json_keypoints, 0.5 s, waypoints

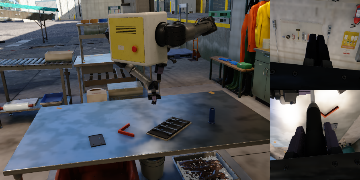R 304 97 383, -24 11 -96, -42 -91 0, 34. L 288 129 155, -70 -60 -39, 62 -78 8, 2. Base. Camera -1060 -1007 819, 68 67 -31, 69 -72 -5
{"right": {"points": [332.4, 83.6, 499.1, 315.2, 121.6, 383.3, 292.3, 72.2, 383.3]}, "left": {"points": [371.8, 201.0, 201.8, 294.7, 120.8, 155.4, 281.1, 137.9, 153.7]}, "base": [0.0, 0.0, 0.000]}

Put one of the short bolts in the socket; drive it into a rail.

{"right": {"points": [332.7, 83.5, 500.0, 308.3, 106.1, 384.3, 299.7, 87.6, 384.3]}, "left": {"points": [399.2, 184.3, 209.8, 318.9, 101.8, 174.0, 304.2, 119.3, 174.0]}}
